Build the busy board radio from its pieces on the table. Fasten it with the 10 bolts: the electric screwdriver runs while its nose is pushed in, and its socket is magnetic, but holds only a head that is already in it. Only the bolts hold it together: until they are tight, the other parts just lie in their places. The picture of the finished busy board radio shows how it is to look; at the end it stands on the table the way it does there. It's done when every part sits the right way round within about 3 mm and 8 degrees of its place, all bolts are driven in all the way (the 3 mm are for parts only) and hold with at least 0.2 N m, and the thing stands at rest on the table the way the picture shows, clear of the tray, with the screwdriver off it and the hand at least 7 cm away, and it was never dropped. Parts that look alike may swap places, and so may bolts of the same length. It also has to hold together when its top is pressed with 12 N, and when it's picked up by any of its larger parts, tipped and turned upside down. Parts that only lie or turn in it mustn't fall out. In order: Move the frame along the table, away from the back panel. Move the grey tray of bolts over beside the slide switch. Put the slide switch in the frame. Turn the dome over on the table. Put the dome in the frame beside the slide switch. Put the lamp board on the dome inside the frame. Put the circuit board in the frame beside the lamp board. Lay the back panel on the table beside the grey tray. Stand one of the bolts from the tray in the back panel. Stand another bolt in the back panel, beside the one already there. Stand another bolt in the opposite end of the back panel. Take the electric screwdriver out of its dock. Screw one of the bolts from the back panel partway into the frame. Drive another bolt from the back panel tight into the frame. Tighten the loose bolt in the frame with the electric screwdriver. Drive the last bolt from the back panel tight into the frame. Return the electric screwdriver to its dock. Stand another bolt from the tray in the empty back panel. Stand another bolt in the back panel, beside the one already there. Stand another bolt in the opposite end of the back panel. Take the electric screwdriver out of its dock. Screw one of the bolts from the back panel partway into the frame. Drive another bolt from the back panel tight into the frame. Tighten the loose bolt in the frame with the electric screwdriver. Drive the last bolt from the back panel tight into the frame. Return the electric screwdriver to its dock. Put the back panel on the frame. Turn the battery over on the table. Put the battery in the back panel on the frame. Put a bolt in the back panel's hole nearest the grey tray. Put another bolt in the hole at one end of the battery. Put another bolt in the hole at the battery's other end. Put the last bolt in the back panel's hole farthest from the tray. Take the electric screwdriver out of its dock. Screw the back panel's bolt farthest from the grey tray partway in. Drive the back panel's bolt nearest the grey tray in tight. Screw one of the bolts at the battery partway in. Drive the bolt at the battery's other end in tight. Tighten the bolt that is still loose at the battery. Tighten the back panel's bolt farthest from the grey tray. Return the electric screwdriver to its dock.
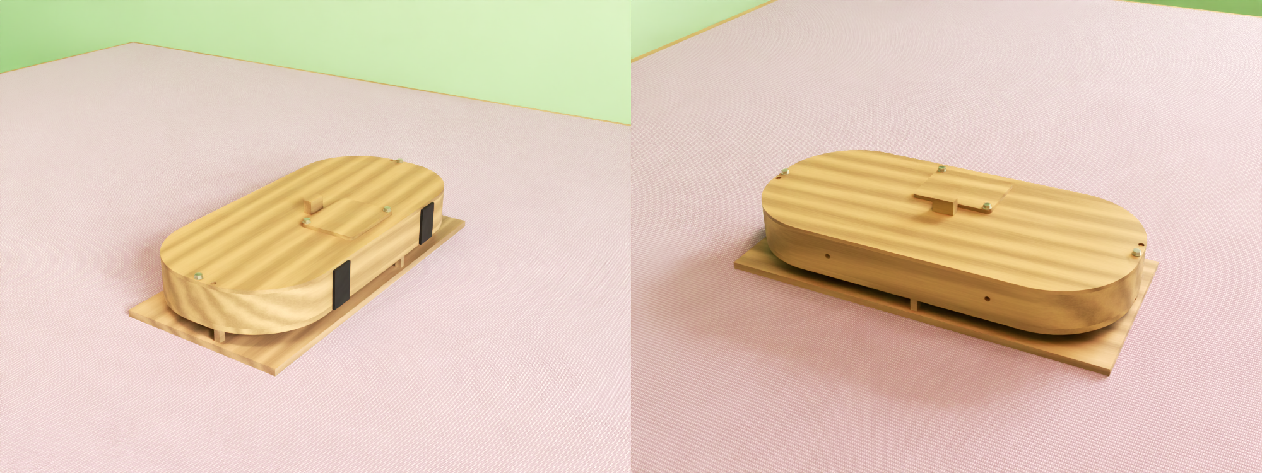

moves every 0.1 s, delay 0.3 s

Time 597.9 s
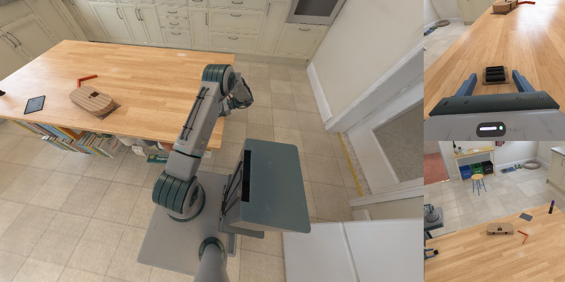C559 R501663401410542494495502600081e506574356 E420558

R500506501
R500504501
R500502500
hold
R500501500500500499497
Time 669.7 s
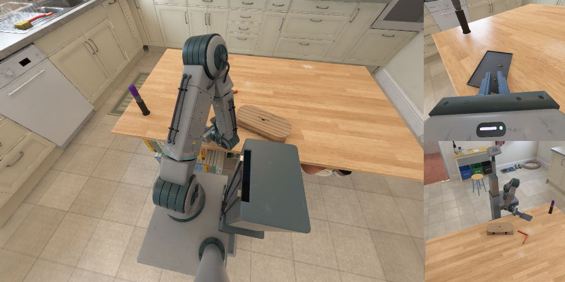C559 R486662366435542563571503571014e496550344 E420558

hold
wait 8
R499502500
R498504501500498500500
R498506502501497500500
R499506502
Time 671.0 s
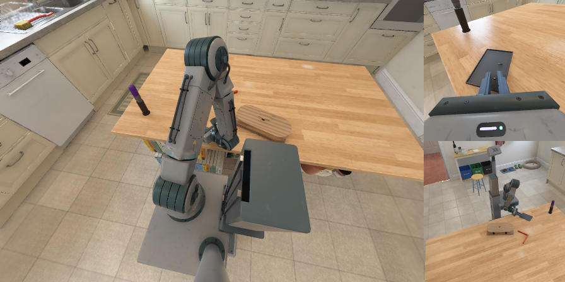C559 R486663366435543563571503571014e497551345 E420558

R500504501500499500500
hold
hold
R500500500500500499486
hold
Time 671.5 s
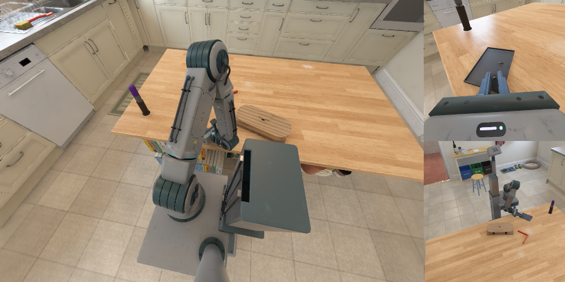C559 R486665367433542561568503573014e497553347 E420558

hold
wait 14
R499494500
R500487500
R508478501496499496500
R519472504491498491500
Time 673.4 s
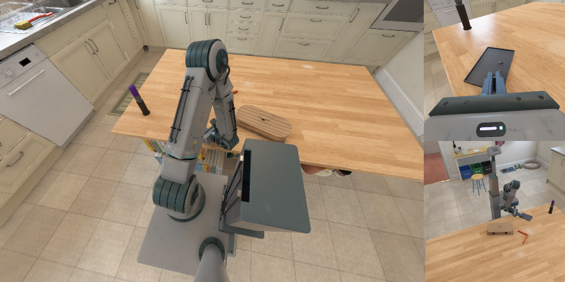C559 R486665367433543561568502573006e497553346 E420558

R531470509485496485500
R541473512481496479500
R548477515479495476500
R552480516480494475500
R555485517481492475500
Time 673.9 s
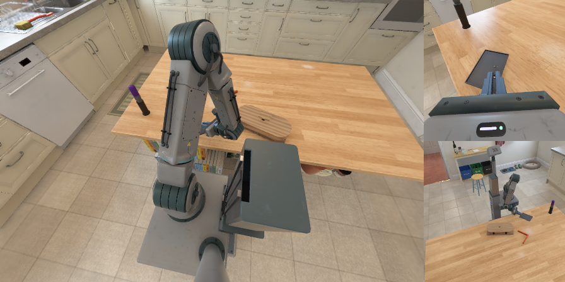C559 R493654368437557553566503575006e489538334 E420558

R556491517483490476500
R556496516485489478500
R557499515486489478500
R557501514487488478500
R556501515488488478500
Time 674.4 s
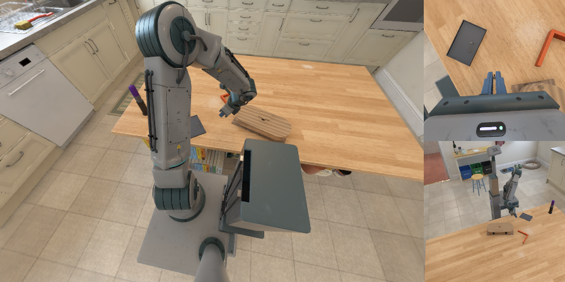C559 R520641377465591522557502582006e478533329 E420558

R556502516490487480500
R556502516492486482500
R556502515494484485500
R553501513496483487500
R545503511498484490500
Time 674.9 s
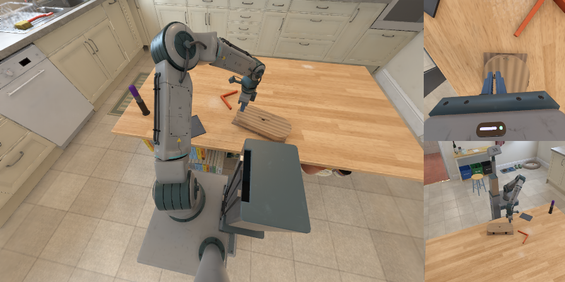C559 R551638387502600497538502593006e479549347 E420558

R535506509499487493500
R521510505499492496500
R510512501
R502509500
hold
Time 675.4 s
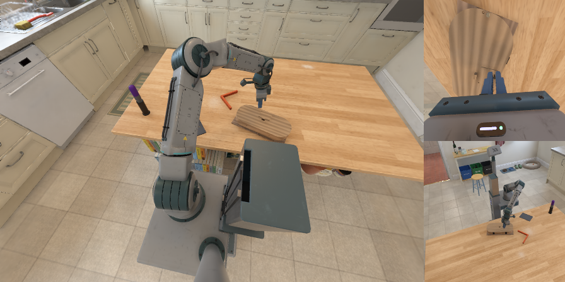C559 R573638395521598495515502599006e487556351 E420558

hold
hold
hold
hold
hold
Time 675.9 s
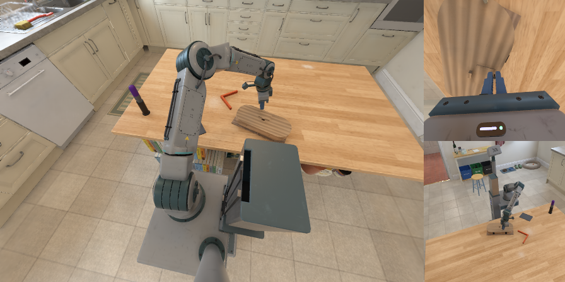C559 R575641395522597495512502599006e488558352 E420558

hold
R500501500
R500505500
R500509499
R500508499
R499505500
R499503500
R500503500
R500502500
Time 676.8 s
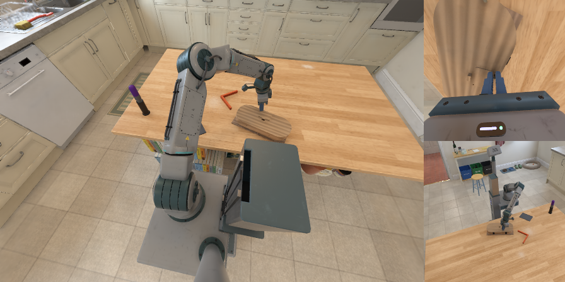C559 R575644395523597495512502599006e488559353 E420558

hold
hold
hold
hold
hold
hold
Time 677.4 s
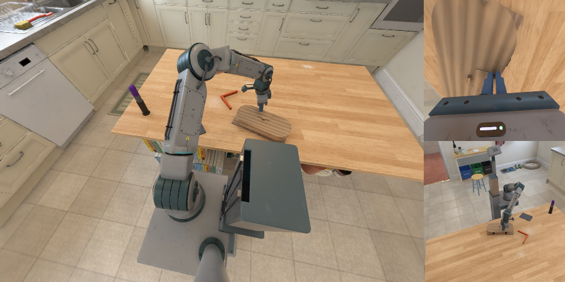C559 R575645395522597495512502599006e489560353 E420558

hold
R500501499
R501502499
hold
R501502500
hold
R500501500500500500515
R499500500500500500509
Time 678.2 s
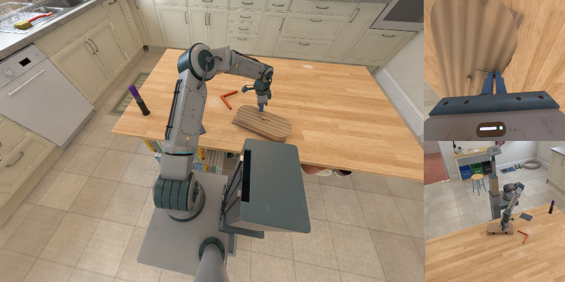C559 R575646395522597495512502599006e489560353 E420558

hold
hold
hold
hold
hold
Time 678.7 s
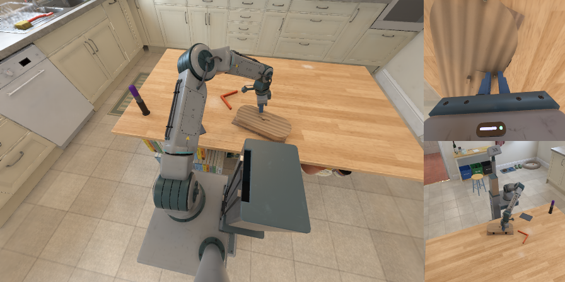C559 R575646395522597495512502599015e489560354 E420558

hold
hold
hold
hold
hold
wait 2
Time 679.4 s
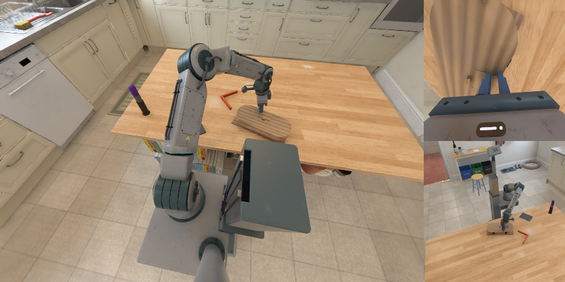C559 R575646395522597495512502599015e489560354 E420558

hold
hold
hold
hold
hold
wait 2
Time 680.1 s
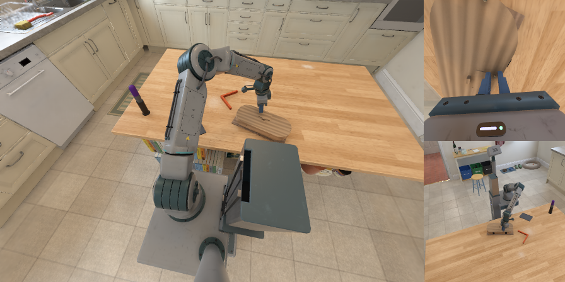C559 R575646395522597495512502599015e489560354 E420558

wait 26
R500495500
R499488499500500501500
R486485497501500506500
R470486493502502513500e497483489
R456490491503503519500
R448494489503504523496
R445498488504504525500
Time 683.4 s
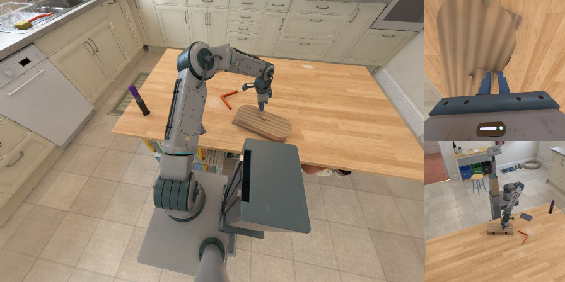C559 R573642394519598495512502599015e489558352 E420558

R444499489504503525500
R443499489504503525500
R443500487505504526500
R442501487505504526500
R441501488505504526500
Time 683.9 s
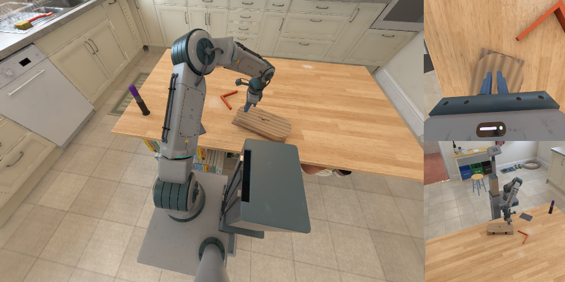C559 R549641389482598501517502598011e489547344 E420558

R440502488506504525500
R441504487506504525500
R443509487506504525500
R445515489507504524500
R449518490507504522500
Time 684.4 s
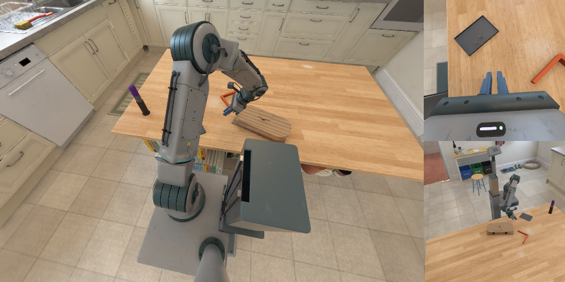C559 R517645381439578513524502597011e492541336 E420558

R454519490506503520500
R467521492504502515500
R480524495502501509500
R492521498501501504500
R497517500
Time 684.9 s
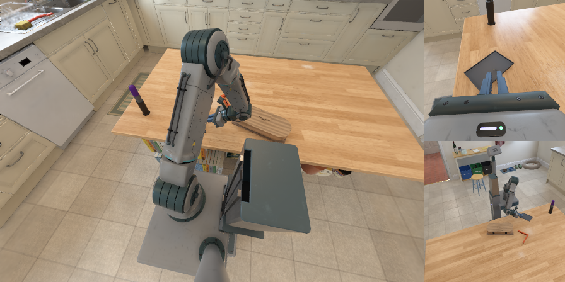C559 R490655375415547524529502596011e498548342 E420558

R500510500
hold
hold
hold
hold
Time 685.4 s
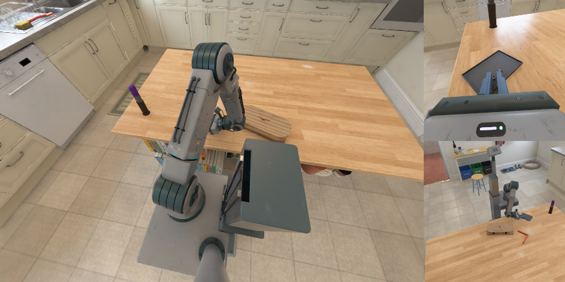C559 R487664374413542526529502596011e501554346 E420558

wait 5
R499502499
R499504499
R499506499
R499505499
hold
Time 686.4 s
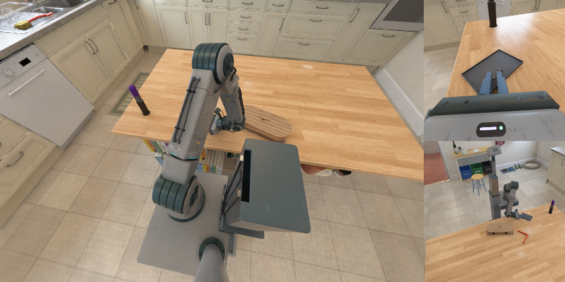C559 R487664374413543526529502596011e501554346 E420558

hold
R500501500500499500489
hold
hold
hold
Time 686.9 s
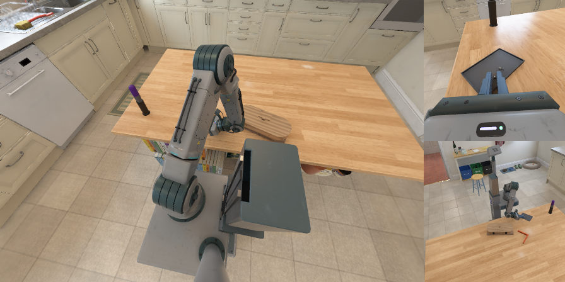C559 R486665374413542526529502596010e501556347 E420558

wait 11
R499499500
R500493500
R503484500499500498500
R510474500498498496500
R521470501497495492500
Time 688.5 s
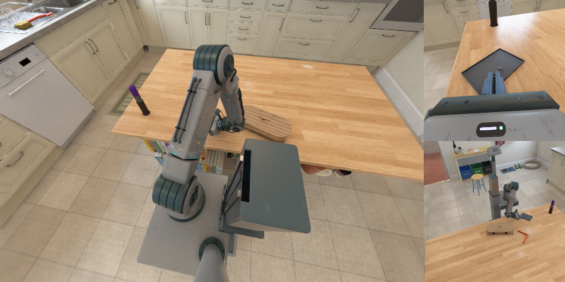C559 R486664374413542525529502596005e501555346 E420558

R535471502497492486500
R545474503496491482500
R550477502496490481500
R552483502497489480500
R554488501498488479500
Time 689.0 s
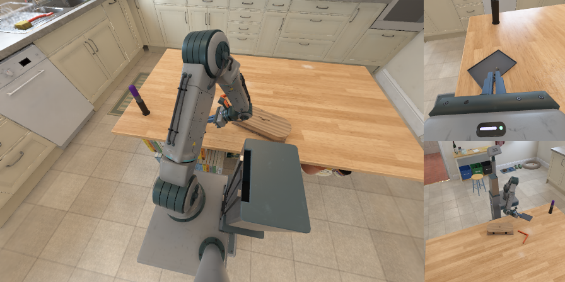C559 R500650375420559515520502598005e496543338 E420558

R554493500498489478500
R554497500499489478500
R554499500500488478500
R555500500501488477500
R556501500502488477500
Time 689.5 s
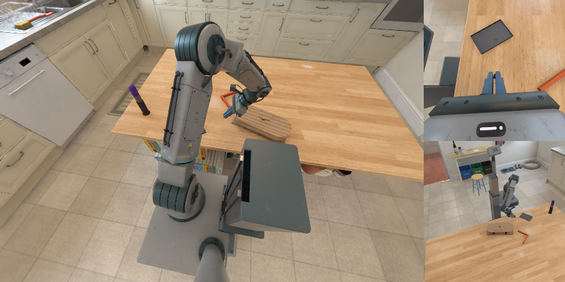C559 R526642377443582500503502600005e494541336 E420558

R557501501503488478500
R556501501504488478500
R555500500505489478500
R552500500506489478500
R552500500506489479500
